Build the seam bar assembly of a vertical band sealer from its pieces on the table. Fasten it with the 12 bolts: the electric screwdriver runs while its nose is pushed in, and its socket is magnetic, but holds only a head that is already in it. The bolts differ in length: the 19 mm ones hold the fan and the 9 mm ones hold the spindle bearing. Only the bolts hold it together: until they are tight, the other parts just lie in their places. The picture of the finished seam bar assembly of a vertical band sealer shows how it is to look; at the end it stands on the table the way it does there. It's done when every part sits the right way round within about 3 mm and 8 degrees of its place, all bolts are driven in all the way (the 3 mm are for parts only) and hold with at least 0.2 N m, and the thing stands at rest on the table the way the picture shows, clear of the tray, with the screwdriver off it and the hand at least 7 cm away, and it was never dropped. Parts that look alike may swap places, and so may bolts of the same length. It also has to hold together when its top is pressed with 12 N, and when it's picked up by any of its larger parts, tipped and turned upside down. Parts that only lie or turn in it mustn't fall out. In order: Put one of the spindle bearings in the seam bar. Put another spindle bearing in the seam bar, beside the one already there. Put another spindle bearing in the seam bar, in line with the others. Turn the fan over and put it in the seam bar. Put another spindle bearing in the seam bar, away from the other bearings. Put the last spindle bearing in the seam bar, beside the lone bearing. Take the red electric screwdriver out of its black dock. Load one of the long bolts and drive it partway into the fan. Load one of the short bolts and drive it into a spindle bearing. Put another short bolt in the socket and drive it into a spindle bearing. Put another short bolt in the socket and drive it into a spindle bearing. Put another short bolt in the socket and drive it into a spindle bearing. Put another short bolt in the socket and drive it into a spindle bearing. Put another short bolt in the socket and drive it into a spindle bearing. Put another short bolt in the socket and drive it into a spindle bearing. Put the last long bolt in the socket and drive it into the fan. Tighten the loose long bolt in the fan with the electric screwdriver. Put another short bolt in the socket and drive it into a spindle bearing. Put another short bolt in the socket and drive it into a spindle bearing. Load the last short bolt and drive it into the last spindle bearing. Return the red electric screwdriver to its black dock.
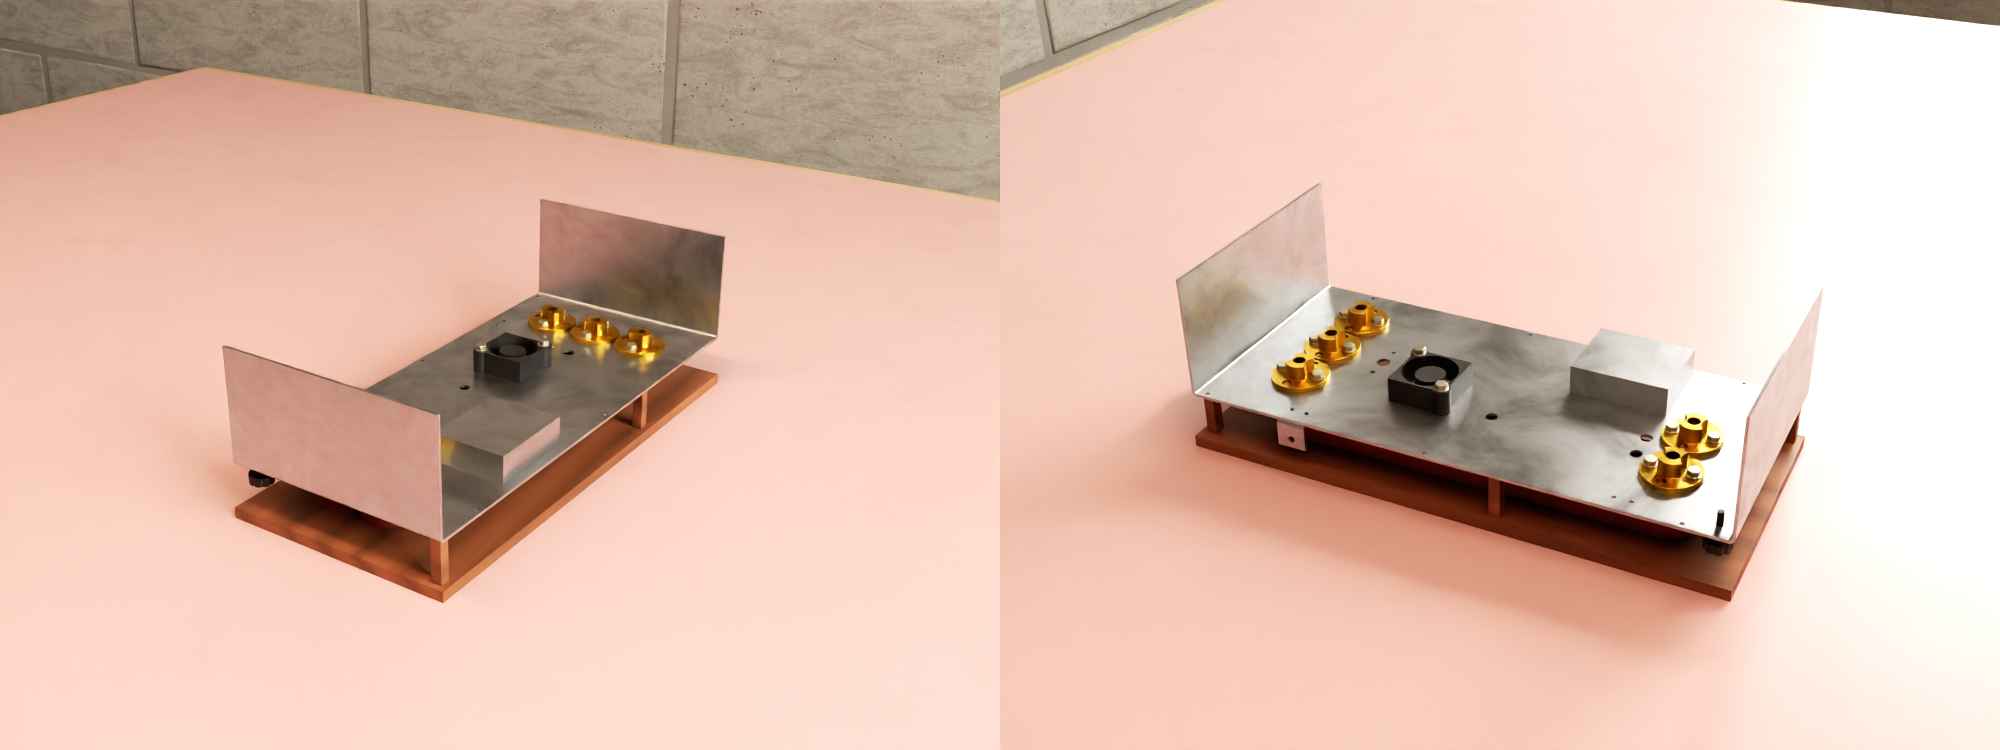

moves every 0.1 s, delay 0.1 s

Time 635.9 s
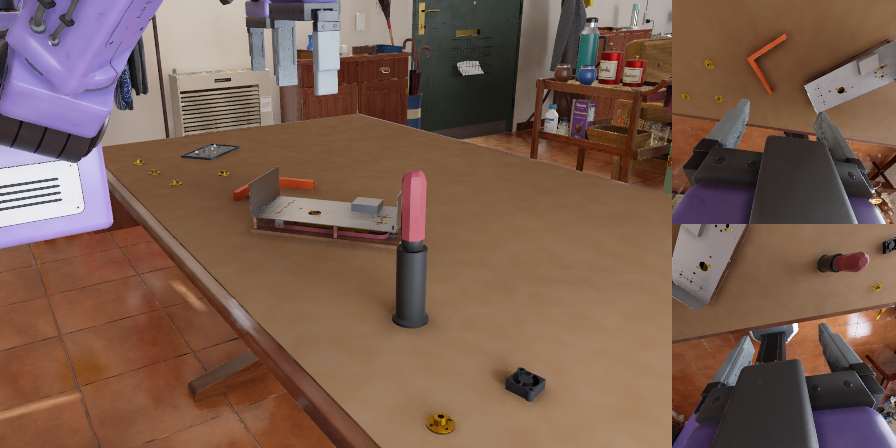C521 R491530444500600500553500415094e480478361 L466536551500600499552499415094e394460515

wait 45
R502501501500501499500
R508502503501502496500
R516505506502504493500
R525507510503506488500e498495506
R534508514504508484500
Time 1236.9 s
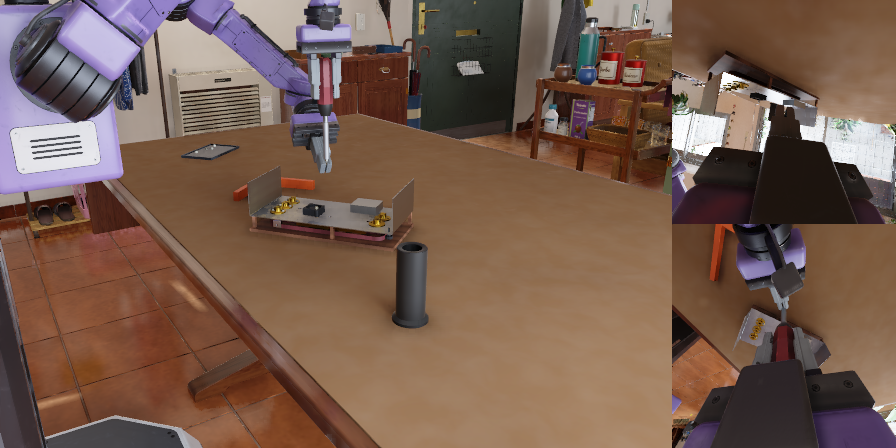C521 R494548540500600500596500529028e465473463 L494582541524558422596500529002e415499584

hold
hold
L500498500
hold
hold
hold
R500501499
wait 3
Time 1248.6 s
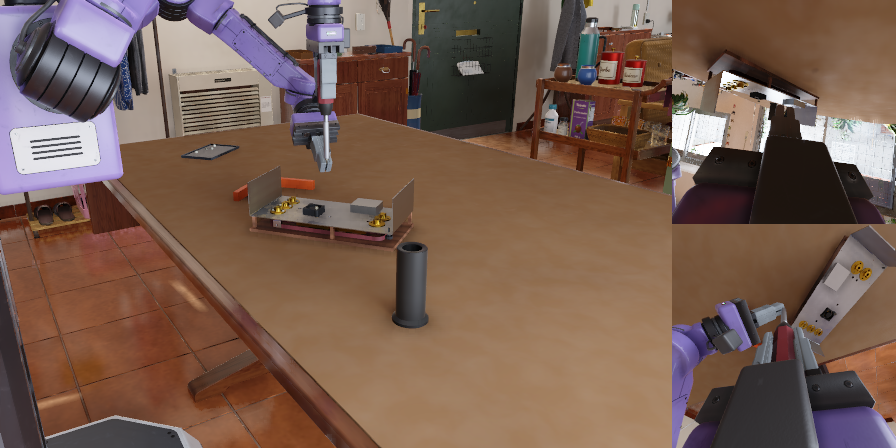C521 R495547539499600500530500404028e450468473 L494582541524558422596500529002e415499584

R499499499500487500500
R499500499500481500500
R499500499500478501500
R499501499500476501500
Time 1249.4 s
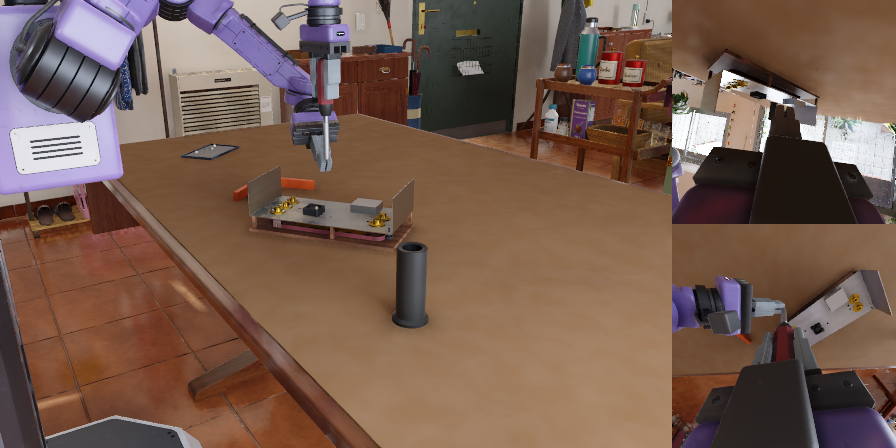C521 R495547539500600500569500427028e454468470 L494582541524558422596500529002e415499584

R499499499500476500500
R499499499500476500500
R500499500499476501500
R500499500499476501500
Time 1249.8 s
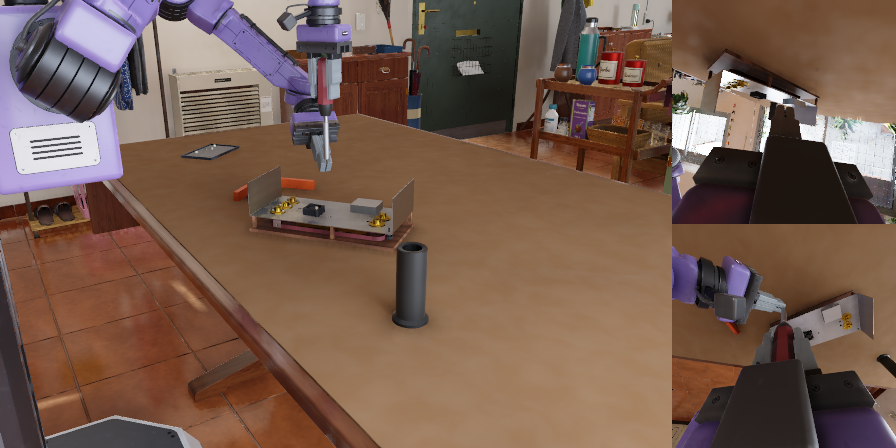C521 R495548539500600500586500449028e456469468 L494582541524558422596500529002e415499584

R500499500499476500500
R499499500500476500500
R499499499500476500500
R499498499500476500500
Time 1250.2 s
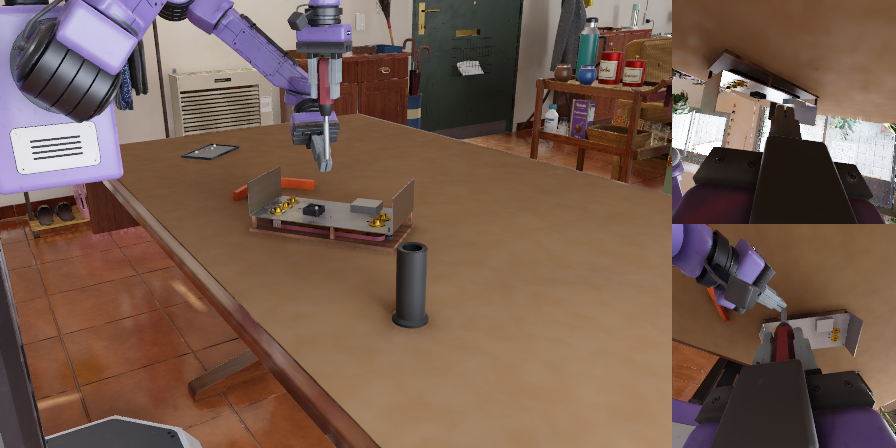C521 R495548540500600500596500474028e459470467 L494582541524558422596500529001e415499584

R499498499500476501500
R500498499499476501500
R500499500499476501500
R499499500499476500500
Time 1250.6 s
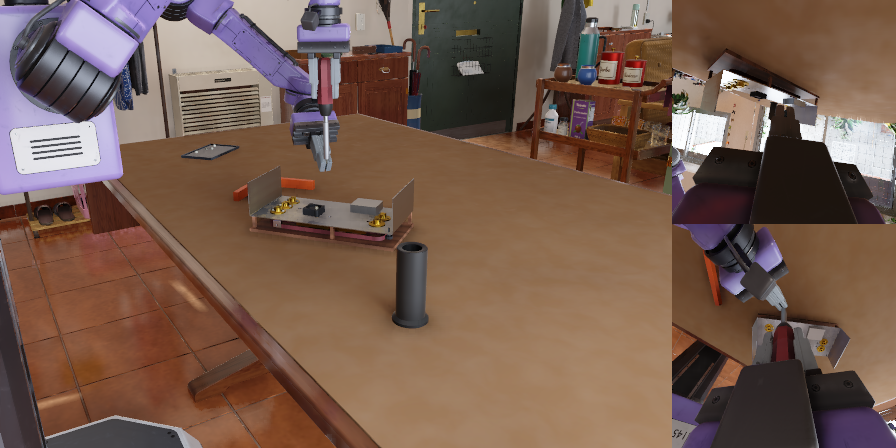C521 R495547540500600500600500501028e461471465 L494582541524558422596500529001e415499584

R499499499500477500500e510505494
R499498499500479500500
R500498499500484501500
R500499499
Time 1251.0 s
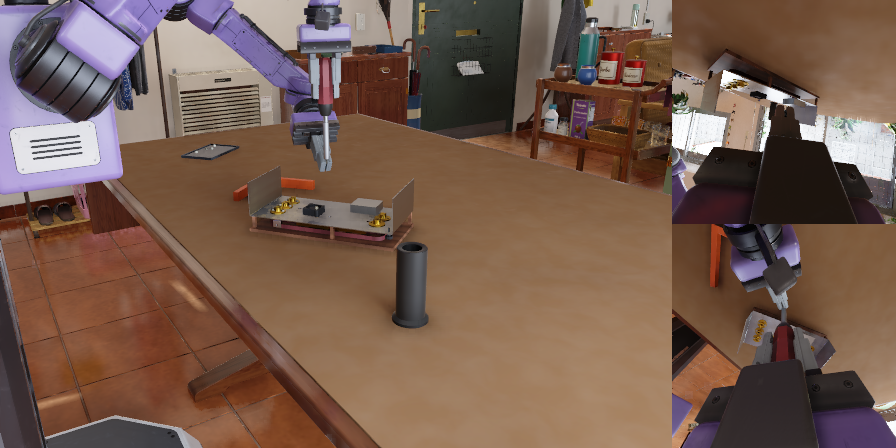C521 R495547540500600500597500525028e464473463 L494582541524558422596500529002e415499584

R500499500499495500500
R499500500
hold
hold
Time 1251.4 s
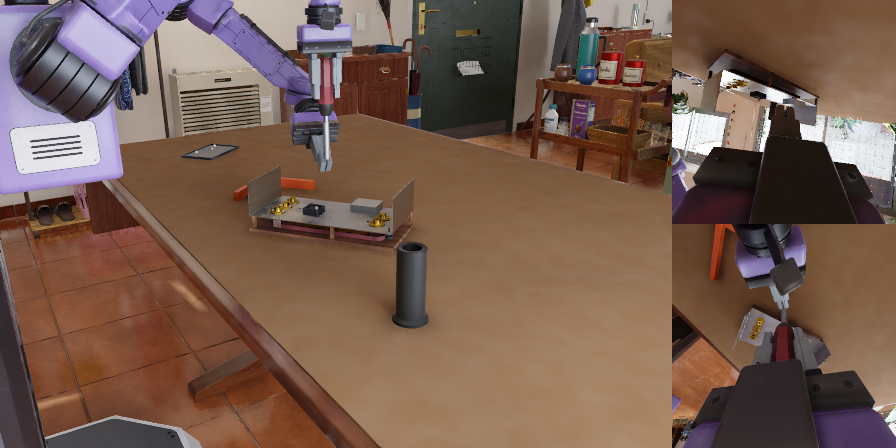C521 R495548540500600500596500529028e465473463 L494582541524558422596500529002e415499584

hold
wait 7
L499499500500500500514
L499500500500500500508
hold
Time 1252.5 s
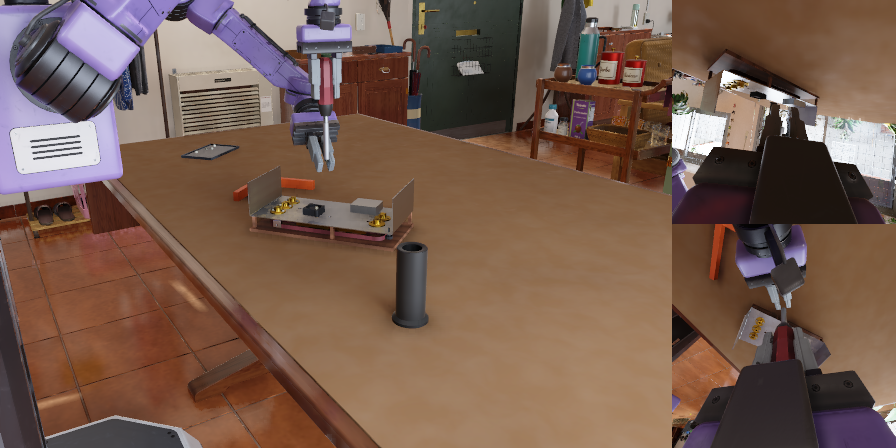C521 R495548540500600499596500529028e465473464 L494582541524558422596500529014e415498584

hold
L500500500
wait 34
L499500501
L499500503
R500497500 L497499507
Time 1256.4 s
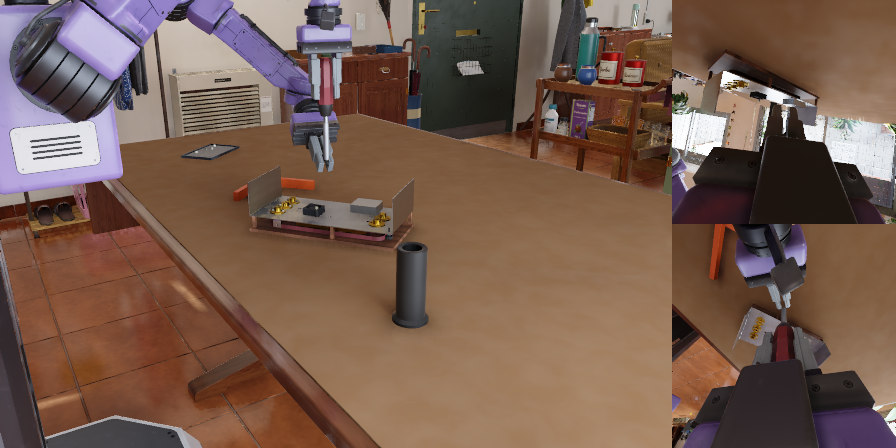C521 R495548540500600499596500529028e465473464 L494582541524558422596500529009e415499584

R500496500 L496499511
R501494499501502500500 L494497519502501501500
R504493498501504500500 L494495527504504501500
R511494496500510500500 L492492536507508502500
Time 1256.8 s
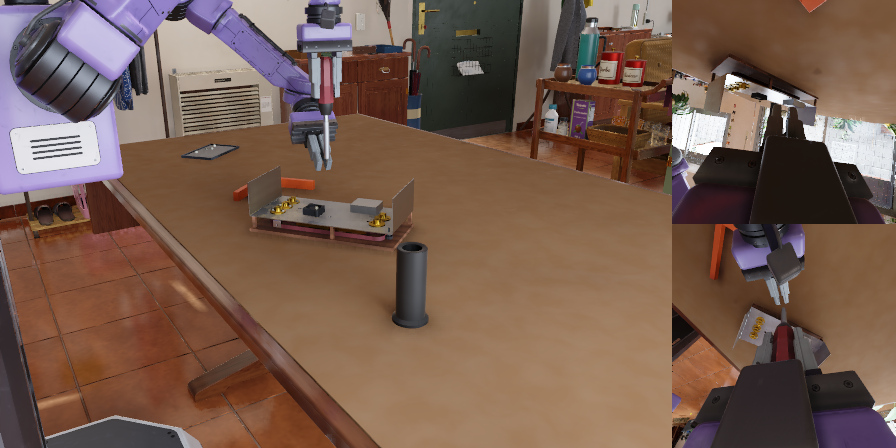C521 R495547540500600500596500528028e464473463 L492582545523559422596500528009e413498585

R518495494500517500500 L489490544511513502500
R527499491500525500500 L485488552515518502500
R534503486500532500500 L479485559518522502500
R537505481500537500500 L473484561520524502500
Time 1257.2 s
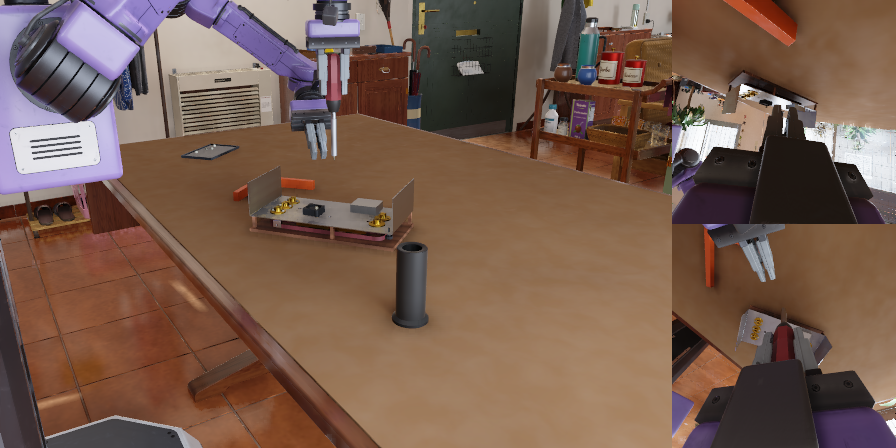C521 R501546538500600500600501508028e465474464 L489578560511568428599499514009e413497586

R538506476500539500500 L468482561521525501500
R535507472500541499500 L462482558521526499500
R531508468500541499500 L458481556521526497500
R526509464500541499500e503496487 L453481554521526496500
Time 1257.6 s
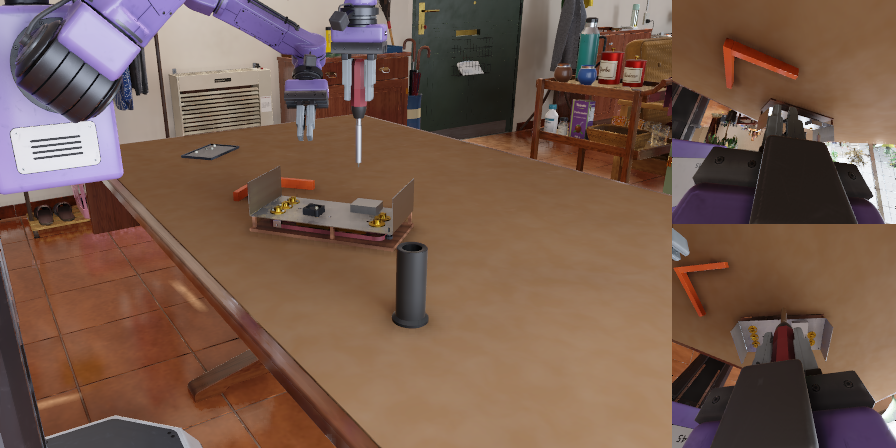C521 R513548530499600500594501465028e466474462 L478573579493583445599499486009e409490585

R522509461500541500500 L449480553521526495500
R517509458500541500500 L447481550520526493500
R513508456500541500500 L445481545520526492500
R508507453500541500500 L444482539519526490500
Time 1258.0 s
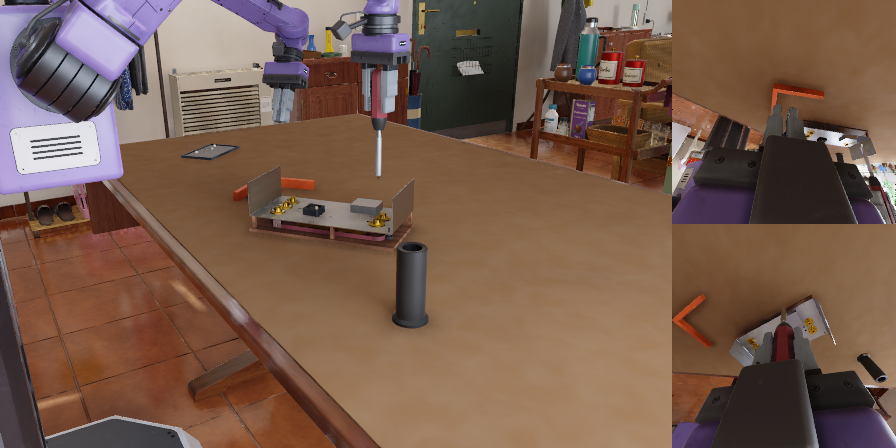C521 R521552517499600500567501426028e466471457 L462567596487594468591498458009e398477585

R504507452500541500500 L443483534518526489500
R500507453500540500500 L446484528516524489500e440465496
R497508454499538500500 L450486523514522490500
R495508461499533500500 L461489517510517491500
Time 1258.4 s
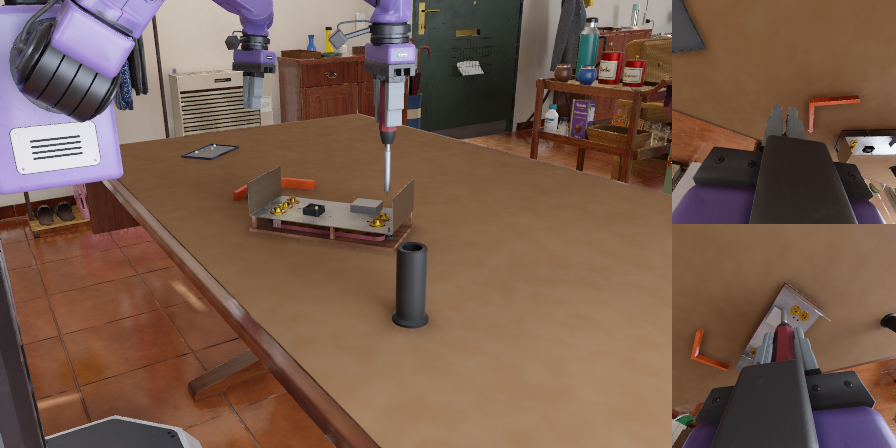C521 R522555502500600501527501404028e462466451 L444562608494599490576498435009e379464583

R495509469499528500500 L472492513507513494500
R496510478500519500500 L484495508504508496500
R498510486500512500500
R499509493 L497499501
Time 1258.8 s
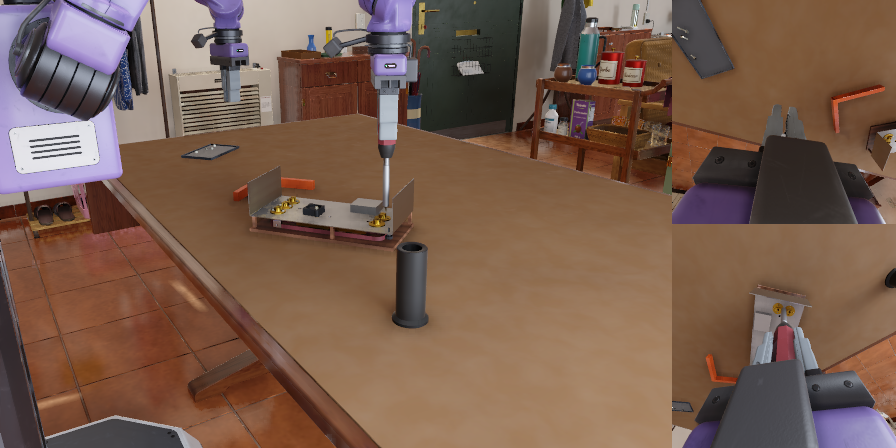C521 R520558492500600500498500400028e459464450 L435559612500600498566499425009e369461583

R499506497
R499503499
R499501500
hold
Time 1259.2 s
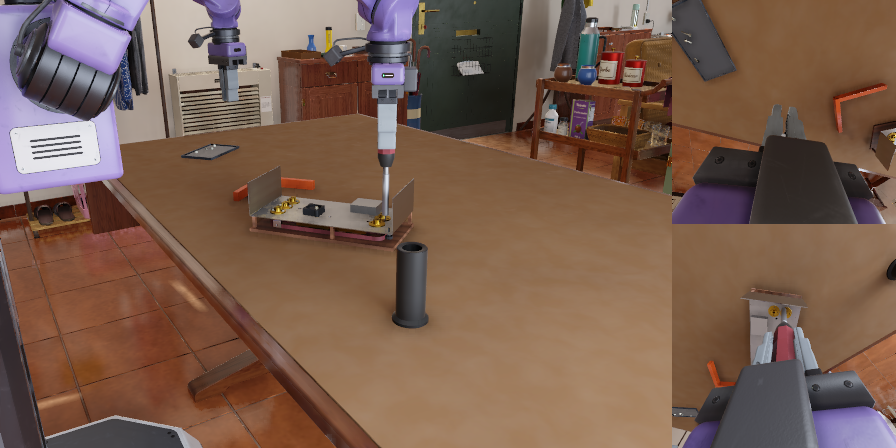C521 R520560490500600500494500400028e459464450 L435559612500600499565499424009e369461583

hold
hold
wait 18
R499499498
R497500496
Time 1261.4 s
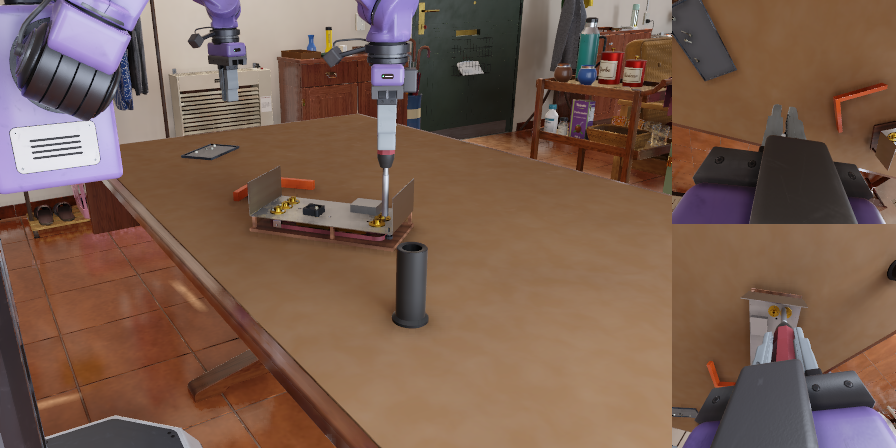C521 R520561490500600500494500400028e459464450 L435559612500600499565499424009e369461583

R496501495
R497502496
R498502497
R499502498
